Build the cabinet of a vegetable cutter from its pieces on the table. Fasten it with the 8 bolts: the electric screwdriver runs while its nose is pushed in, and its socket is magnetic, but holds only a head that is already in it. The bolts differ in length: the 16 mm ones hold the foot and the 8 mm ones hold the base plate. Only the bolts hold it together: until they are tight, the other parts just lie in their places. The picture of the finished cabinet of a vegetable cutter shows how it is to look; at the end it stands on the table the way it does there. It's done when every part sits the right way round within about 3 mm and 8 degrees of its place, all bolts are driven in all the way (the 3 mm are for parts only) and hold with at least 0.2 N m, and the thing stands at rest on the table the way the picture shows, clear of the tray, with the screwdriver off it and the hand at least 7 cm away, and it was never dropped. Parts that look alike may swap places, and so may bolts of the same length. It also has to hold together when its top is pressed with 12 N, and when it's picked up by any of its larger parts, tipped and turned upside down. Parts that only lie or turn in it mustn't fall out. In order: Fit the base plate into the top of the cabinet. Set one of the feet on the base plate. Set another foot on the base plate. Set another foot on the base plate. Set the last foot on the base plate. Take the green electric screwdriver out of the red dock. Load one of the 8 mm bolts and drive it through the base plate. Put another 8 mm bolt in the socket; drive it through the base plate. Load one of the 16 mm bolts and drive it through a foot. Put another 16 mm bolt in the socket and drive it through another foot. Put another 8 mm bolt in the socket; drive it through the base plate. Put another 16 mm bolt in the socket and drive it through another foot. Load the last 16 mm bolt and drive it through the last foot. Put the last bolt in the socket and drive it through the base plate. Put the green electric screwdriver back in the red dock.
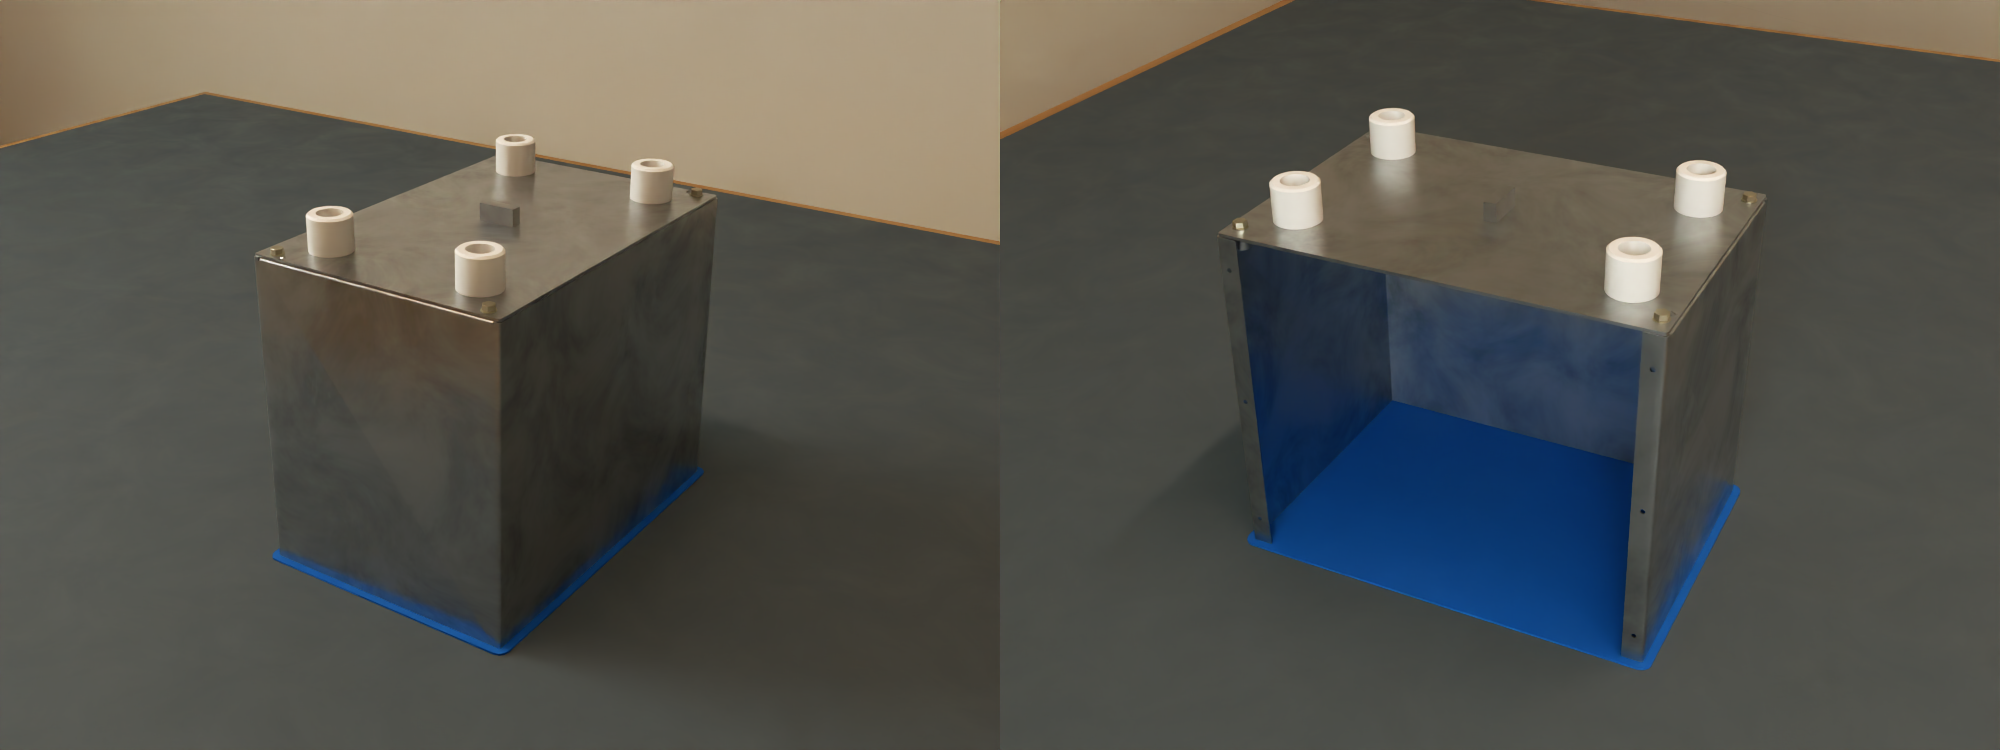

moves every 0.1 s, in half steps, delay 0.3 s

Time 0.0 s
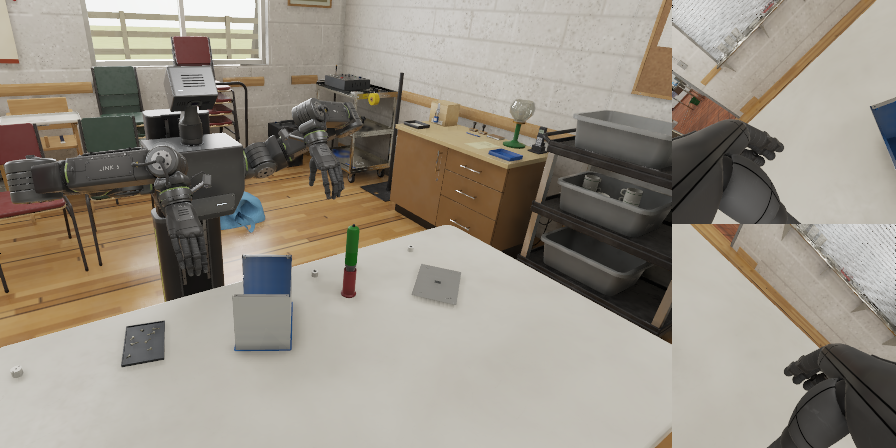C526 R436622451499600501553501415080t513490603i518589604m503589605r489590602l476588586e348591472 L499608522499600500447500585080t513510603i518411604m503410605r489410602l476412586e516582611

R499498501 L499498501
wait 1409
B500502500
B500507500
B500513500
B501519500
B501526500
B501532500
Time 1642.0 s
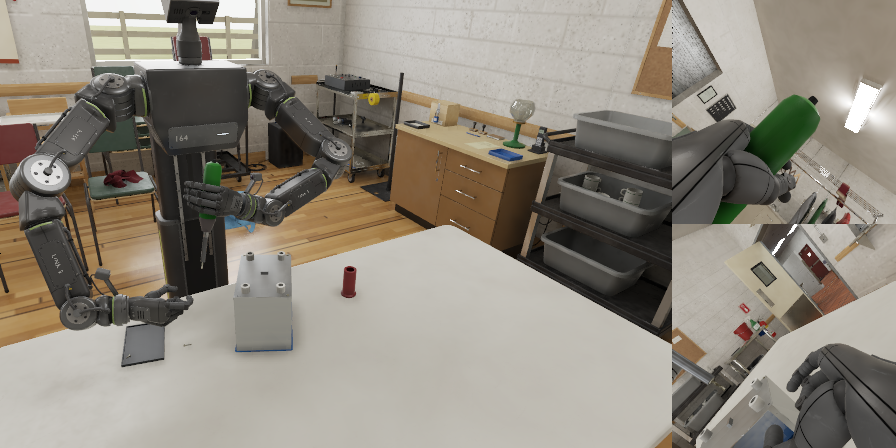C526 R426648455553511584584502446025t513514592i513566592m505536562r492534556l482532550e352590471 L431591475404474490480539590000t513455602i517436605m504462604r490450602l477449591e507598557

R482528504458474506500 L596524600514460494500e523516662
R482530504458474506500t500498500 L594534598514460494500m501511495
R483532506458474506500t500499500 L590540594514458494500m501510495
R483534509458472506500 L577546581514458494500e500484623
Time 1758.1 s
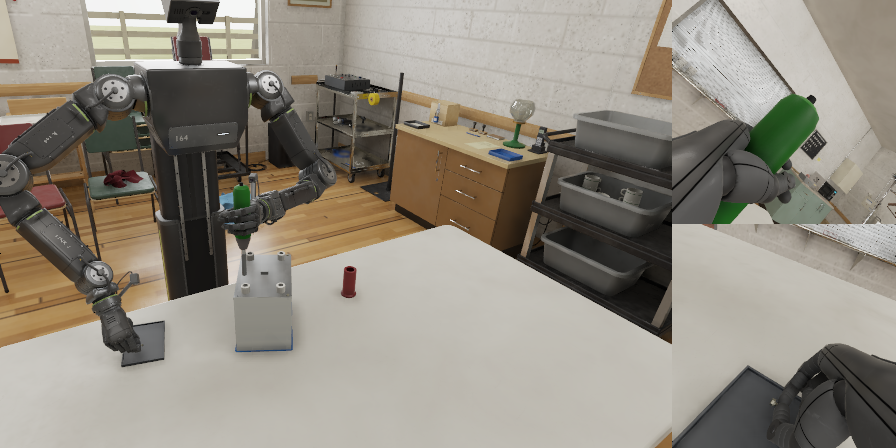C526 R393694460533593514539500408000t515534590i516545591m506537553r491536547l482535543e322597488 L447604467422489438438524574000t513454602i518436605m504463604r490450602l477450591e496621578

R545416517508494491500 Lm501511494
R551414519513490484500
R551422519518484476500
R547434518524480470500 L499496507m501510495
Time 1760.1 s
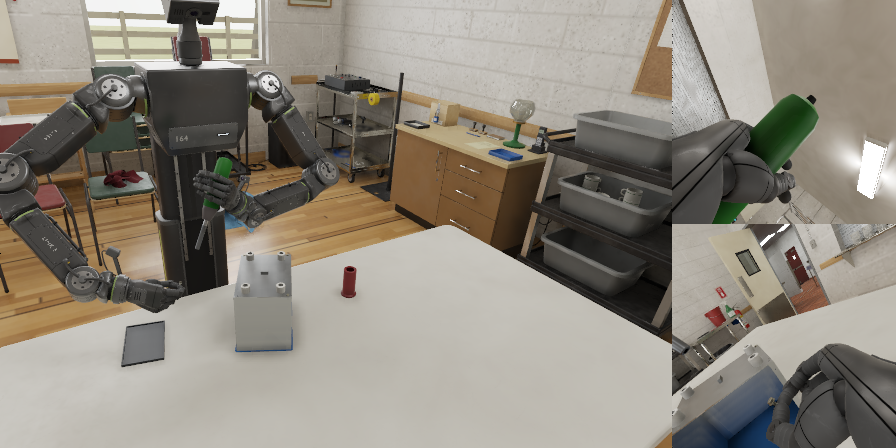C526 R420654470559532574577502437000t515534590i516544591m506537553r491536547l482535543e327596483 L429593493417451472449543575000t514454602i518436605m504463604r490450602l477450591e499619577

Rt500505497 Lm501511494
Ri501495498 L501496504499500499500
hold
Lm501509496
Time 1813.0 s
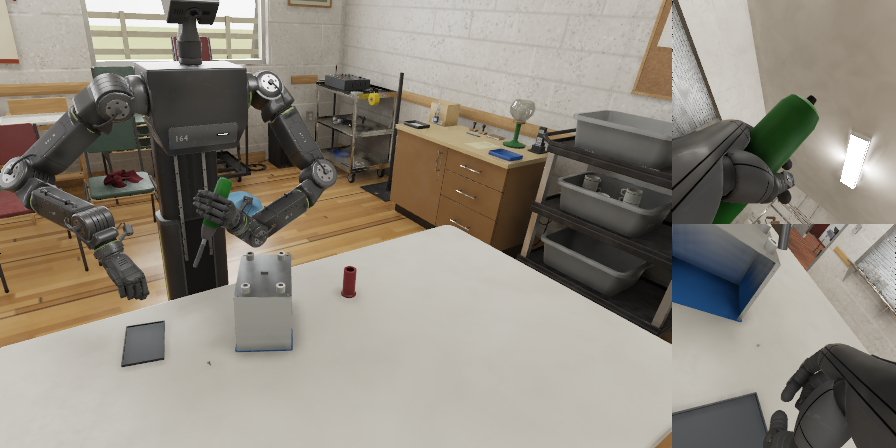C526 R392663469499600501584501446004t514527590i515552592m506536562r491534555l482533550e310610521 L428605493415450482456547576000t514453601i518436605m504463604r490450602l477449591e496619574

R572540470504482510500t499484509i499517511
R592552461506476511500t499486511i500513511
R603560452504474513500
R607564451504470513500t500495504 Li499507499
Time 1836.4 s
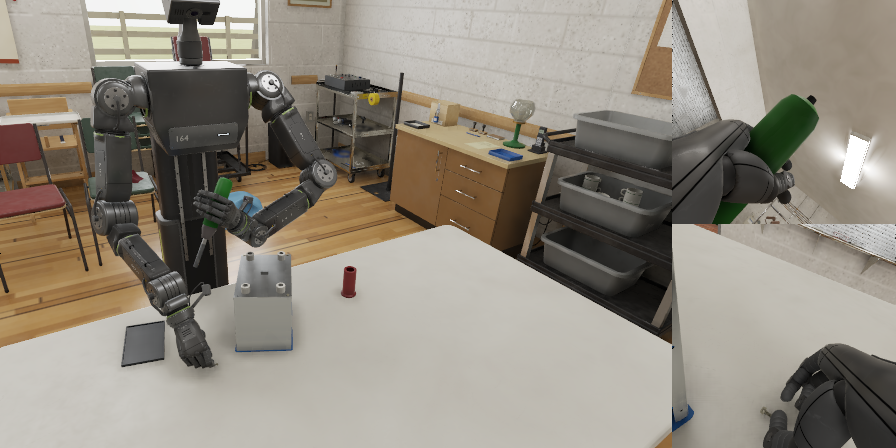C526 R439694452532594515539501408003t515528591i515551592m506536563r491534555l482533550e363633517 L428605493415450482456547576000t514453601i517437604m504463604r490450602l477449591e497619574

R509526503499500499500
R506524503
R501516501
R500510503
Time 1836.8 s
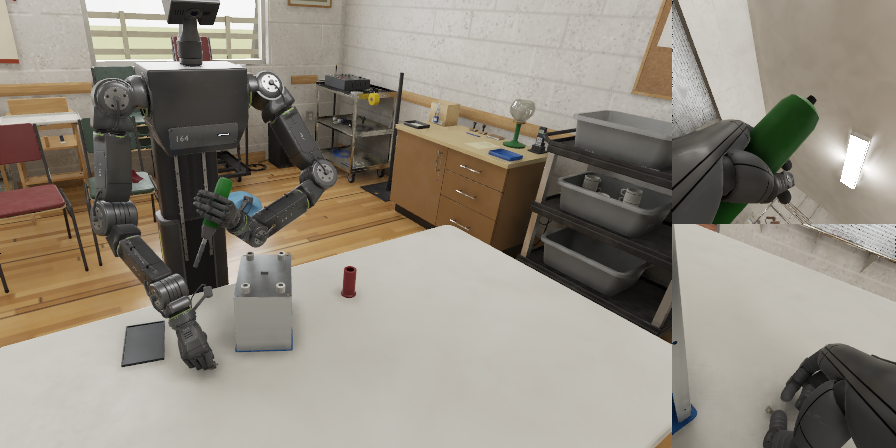C526 R440696452533593515538501408003t515528591i515551592m506536563r491534555l482533550e363633516 L428605493415450482456547576000t514453601i517437604m504463604r490450602l477449591e497619574

hold
L499498501
Rt499500501
hold
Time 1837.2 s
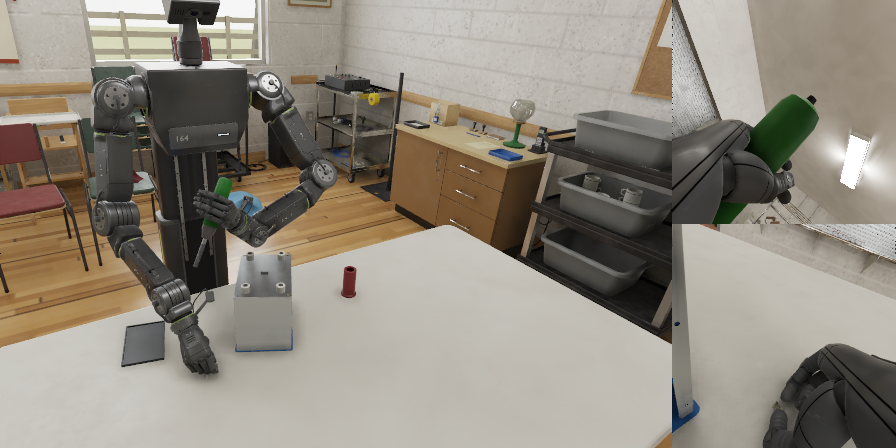C526 R441699452534593514538500408003t515528590i515551592m506536563r491534555l482533550e365633515 L428605493415450482456547576000t514453601i517437604m504463604r490450602l477449591e497619574

Ri499500501
Rt499500501
hold
hold
hold
Rt499500502
hold
hold
hold
hold
hold
hold
hold
hold
hold
hold
hold
hold
hold
Rt498499502
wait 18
Rt498498502
hold
hold
Rt499499501i500499500
Rt500502499i500497499m500500499
Rt500505498i501494498m500500497r500500498l500500498
Ri501495498l501500498
Ri501496498m500500497r500500497
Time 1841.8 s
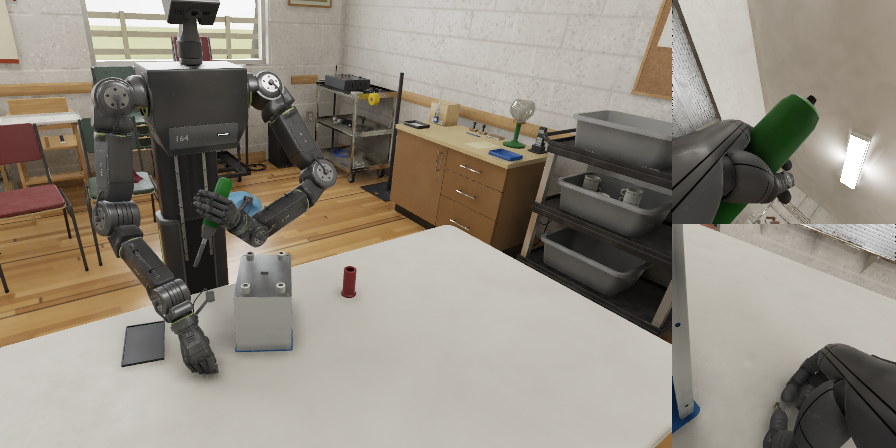C526 R441699452534593514538500408003t515527590i515551592m506536563r491534555l482533550e365633515 L428605493415450482456547576000t514453601i517437604m504463604r490450602l477449591e497619574

Rt500504499i500498499m500500497l501500498
Rr500500498
Rt500503500i500498500m500500497r500500498l500500498
Rt500503500r500500498l500500498
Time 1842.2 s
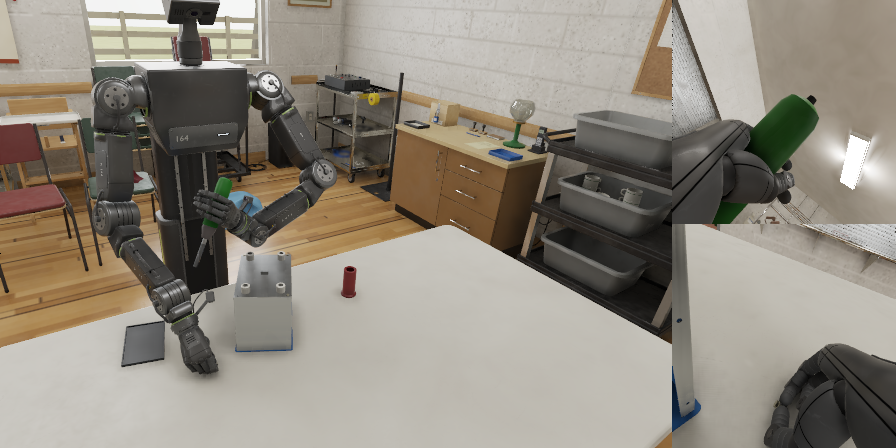C526 R441700452533593514538500408000t515530588i516546589m506536559r491534553l483533548e365633515 L428605493415450482456547576000t514453601i517437604m504463604r490450602l477449591e497619574

Ri500498500m500500497r500500498
Rt499503500r500501498l500501498
Rm500500498r500501498
R499502501t500504499m500501498
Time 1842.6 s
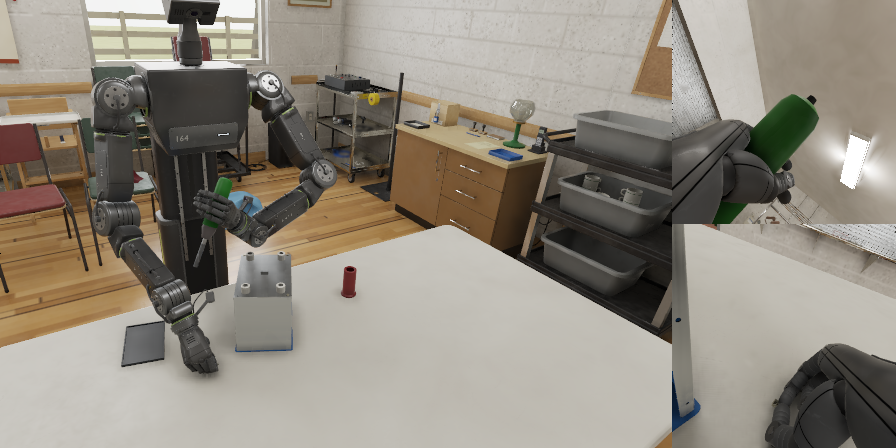C526 R441700452533593514538500408000t516532588i516544589m506536556r491534551l482533546e365633515 L428605493415450482456547576000t514453601i517437604m504463604r490450602l477449591e497619574

R499500501i501497499r500501498l500501499
R499496501
R499490501m500501500r500501499
R499482501r500501499
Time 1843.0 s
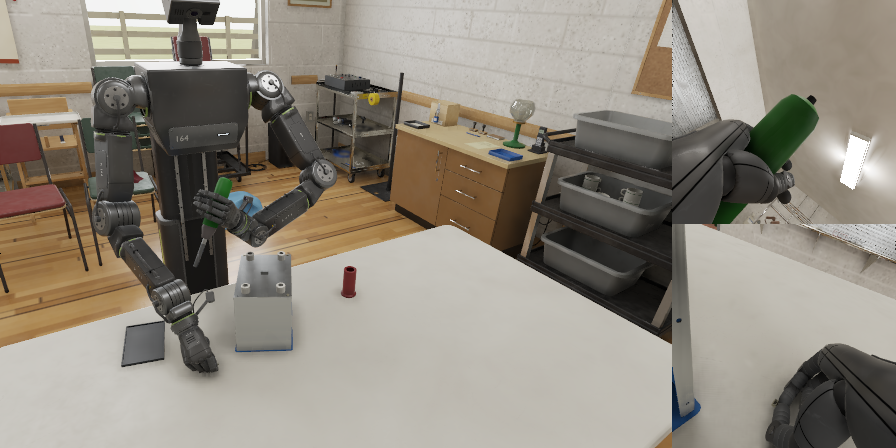C526 R441700452533593514538500408000t516533589i516544590m506537553r492534548l482534544e365633515 L428605493415450482456547576000t514453601i517437604m504463604r490450602l477449591e497619574

R497472503t500504499
R497470503
R497474503i500496498
R500482503t500504498
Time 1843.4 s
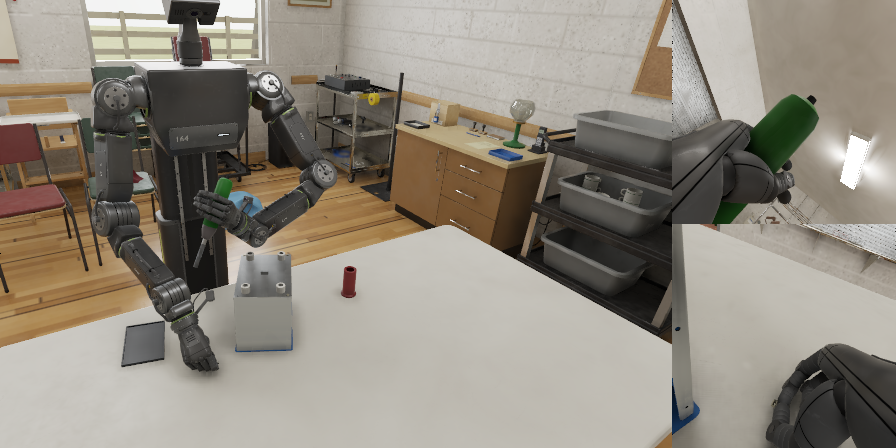C526 R441698452533593514538501408000t516533589i517544590m506538553r492536547l482535543e365633516 L428605493415450482456547576000t514453601i517437604m504463604r490450602l477449591e497619574

hold
hold
hold
hold
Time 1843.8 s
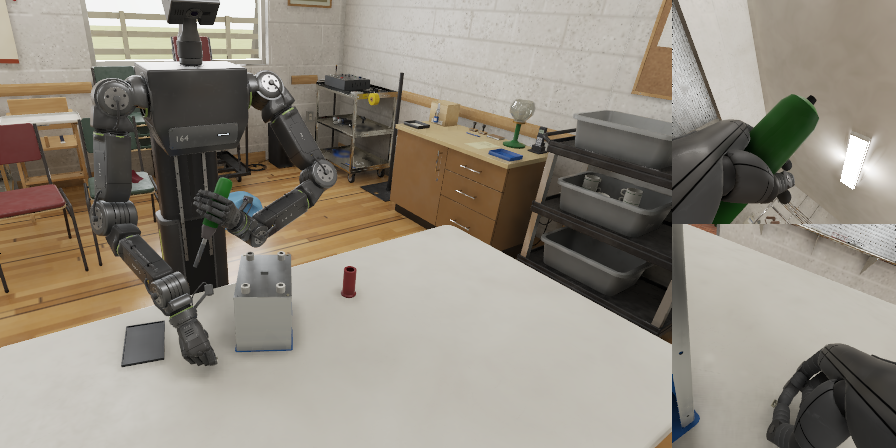C526 R440694452533593514538500408000t515534590i516545591m506538553r492536547l482535543e363633516 L428605493415450482456547576000t514453601i517437604m504463604r490450602l477449591e497619574

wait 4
R499496501
R499494501
R497490503500502494500
R497484506501504487500
R490476510503508477500
R483468514505512469500
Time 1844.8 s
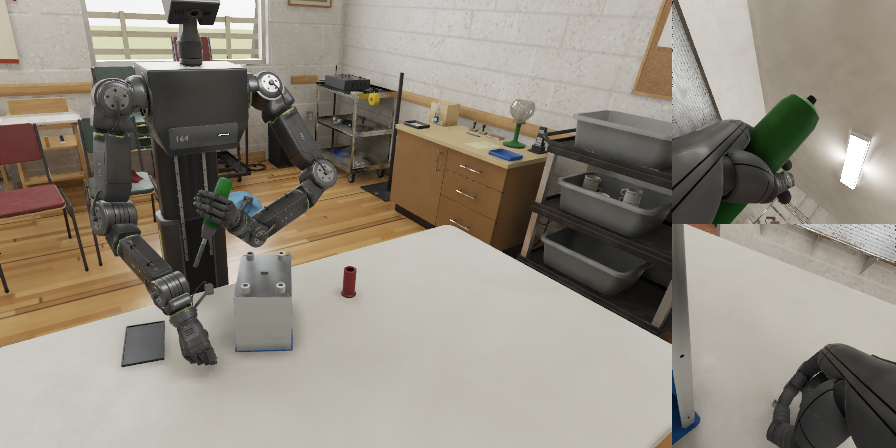C526 R441694452533593514538500408000t515534590i516545591m506538553r492536547l482535543e363633516 L428605493415450482456547576000t514453601i517437604m504463604r490450602l477449591e497619574

R475462520507516462500e444502529
R468458527505516458500
R462456533505518455500
R457454539505518455500
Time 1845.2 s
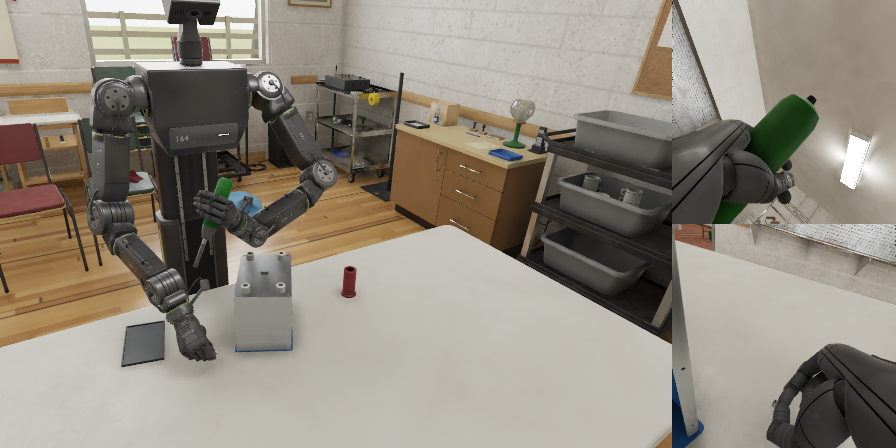C526 R440691453543589514535498406000t515534590i516545591m506538553r492536547l482535543e359633519 L428605493415450482456547576000t514453601i517437604m504463604r490450602l477449591e497619574

R451452544507518453500
R447448549507516453500
R444448551505516452500 L499496501501500499500
R445448556505516452500 L497494500504502499500
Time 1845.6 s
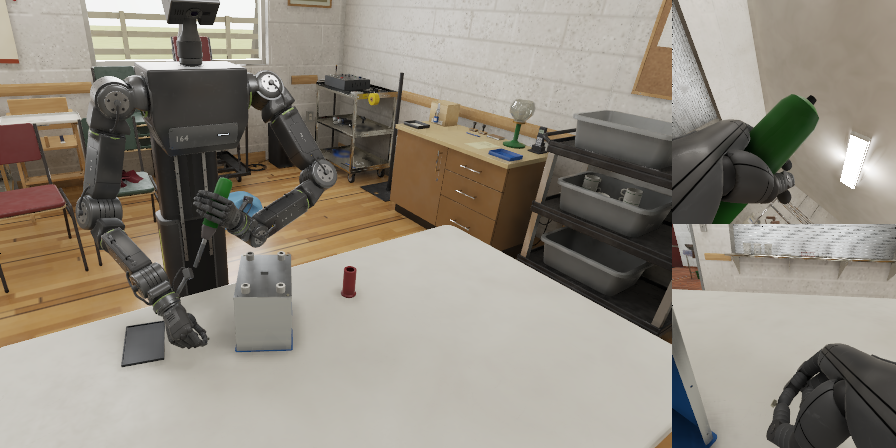C526 R435683458564576512524494403000t515534590i516545591m506538553r492536547l482535543e348634526 L428605493415450482456547576000t514453601i517437604m504463604r490450602l477449591e497619574

R447450554505518452500 L491486492508506497500
R448450553507518453500 L486474480514510494500
R452452549507518453500t501504498 L478458462521514493500
R458452543507518453500 L470444448528518491500
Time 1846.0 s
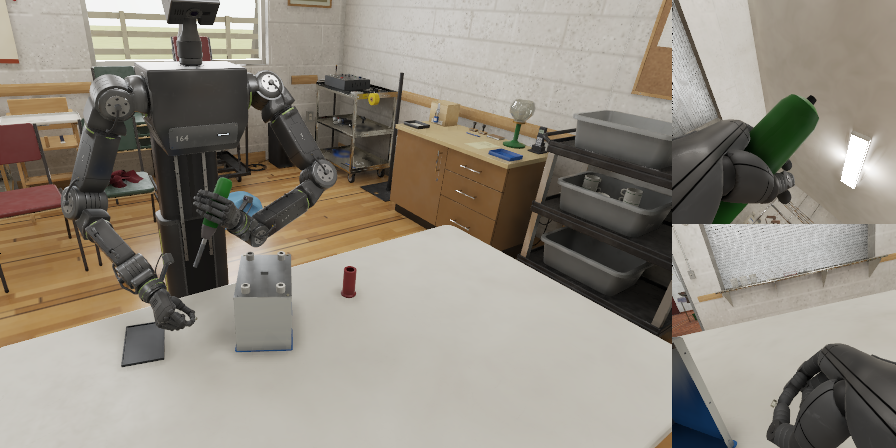C526 R427674465582556507513492401000t515534589i516544591m506538553r492536547l482535543e334630534 L428605493415451482456547577000t514453601i517437604m504463604r490450602l477449591e497619574

R464456537505516452500 L466442441534522488500
R469460531505516452500 L463446441537524488500
R478466526505516455500 L468462449534522488500
R486472523505514460500 L474476461530518490500
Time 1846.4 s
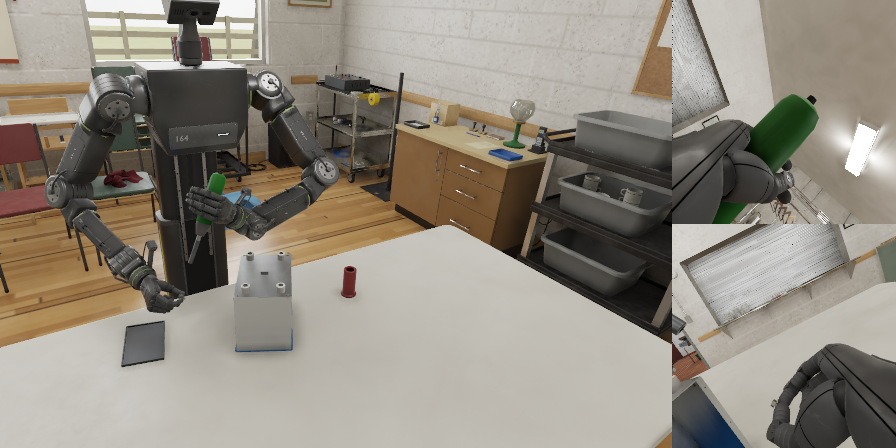C526 R419665473594533499501494400000t515534589i516544591m506538553r492536547l482535543e323625538 L425600488413455483463539584000t514453601i517437604m504463604r490450602l477449591e498616570

R493480516504510470500 L483488478523514491500
R497486511503506480500 L490494490517508494500
L497498497510504496500t500477487
hold
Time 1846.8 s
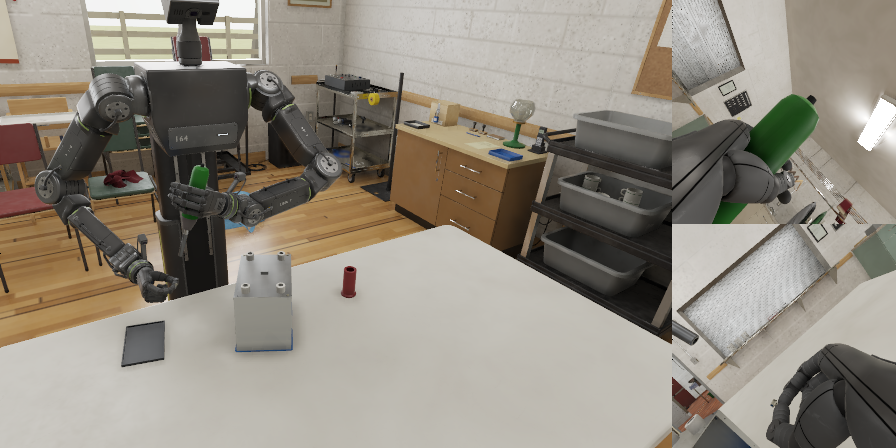C526 R415659476599509491491498400000t515534589i516544591m506538553r492536547l482535543e319622538 L419593478408462487477524594000t514453601i517437604m504463604r490450602l477449591e500610562

hold
hold
Lt500476486
hold
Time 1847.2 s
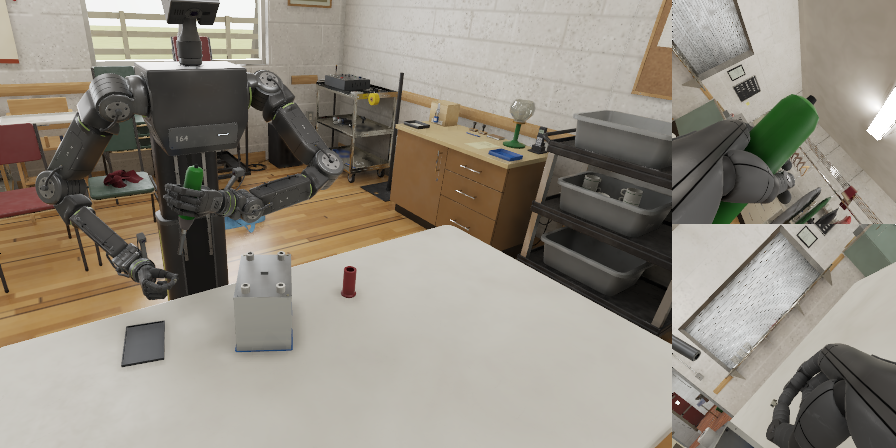C526 R414657477599500488488501401000t515534589i516544591m506538553r492536547l482535543e319622539 L418593477407465488481517597000t514454602i517437604m504463604r490450602l477449591e501608560

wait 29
L499498504499502499500
L497502506499504499500
L496508507497510500500
L494520509494518500500
L492532511492528500500
L492542514490536499500
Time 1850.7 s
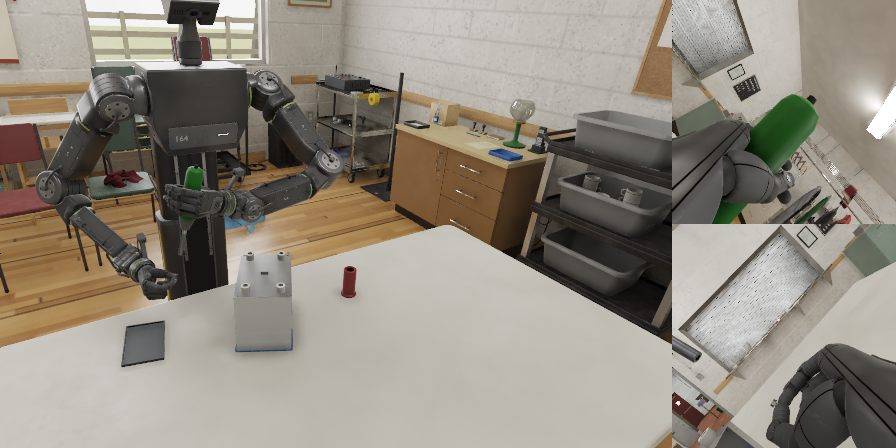C526 R414657477599500488488501401000t515534589i516544591m506538553r492536547l482535543e319622539 L418593477407466488482517597000t514453601i517437604m504463604r490450602l477449591e501607560

L490546516490542499500
L490548516490542499500
L490546516490542499500m501511494
L490540516490534499500
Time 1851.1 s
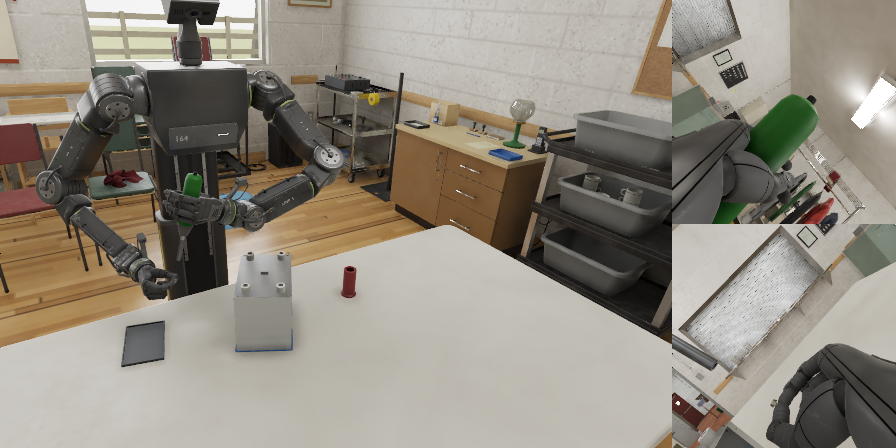C526 R414657477599500488488501401000t515534589i516544591m506538553r492536547l482535543e319622539 L417597478407464499491520598000t514453601i517437604m504463604r490450602l477449591e502602554

L492532511493526499500
L493522510m501510495
L496512507497508500500
L499506507t500477487
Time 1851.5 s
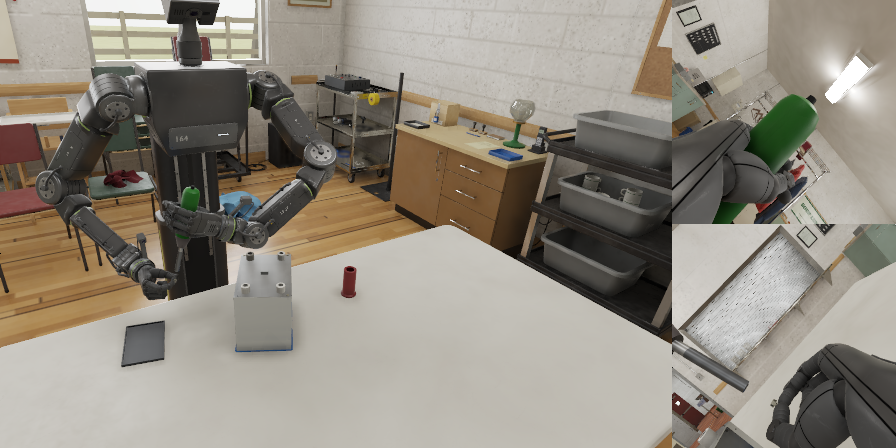C526 R414657477599500488488501401000t515534589i516544591m506538553r492536547l482535543e319622539 L416606481410465525516526595000t514453601i517437604m504463604r490450602l477449591e497598546

Lm501511494
L500498503499500499500
hold
L500496503t500476486m501510494
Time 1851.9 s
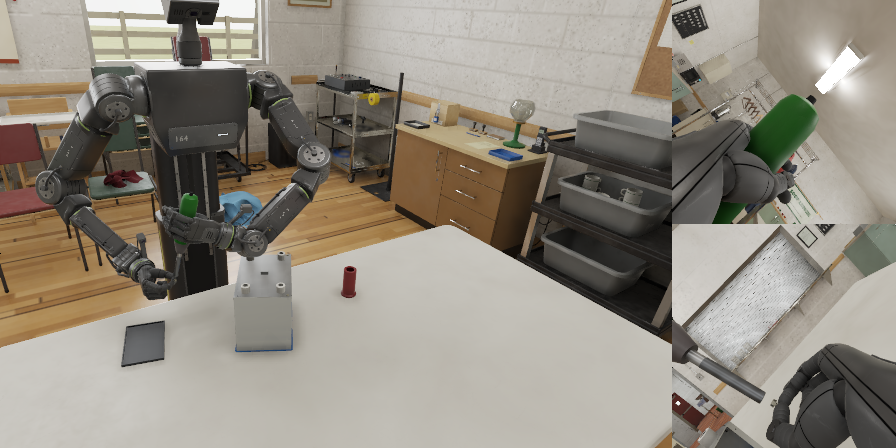C526 R414657477599500488488501401000t515534589i516544591m506538553r492536547l482535543e319622539 L415609482412465532522528593000t514453601i517437604m504463604r490450602l477449591e494598544

hold
Lm501510495
Lm501511494
hold
Lm501511494
Lm501510495
hold
hold
hold
Lm501511494
hold
hold
Lm501510495
hold
hold
Lt500477487m501511494
hold
hold
Lm501510494
Lt500476486
hold
Lm501511494
hold
hold
Lm501510495
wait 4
R500496503499504499500
R499496504497508500500
R499494507497512500500
R499496507497512500500
